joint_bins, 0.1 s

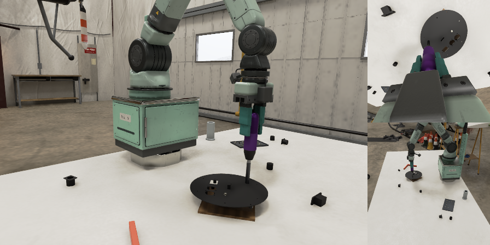R joints -3 32 3 119 -4 29 17, 412 7 945, 0 -1 -100, -14 -99 1, 34. Camera 806 -572 1091, -74 65 -19, 66 75 2

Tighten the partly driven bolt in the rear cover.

128 127 128 128 128 129 128 64
